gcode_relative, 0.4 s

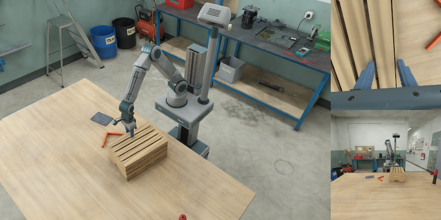R 537 3 172, 0 1 -100, -18 -98 -1, 42. Base. Camera 1187 840 1351, -56 -47 -68, -66 75 2

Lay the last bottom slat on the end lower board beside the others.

G91 G1 X-1.0 Y-0.6 Z12.2 A0.0 B0.0 C0.0 S42.4
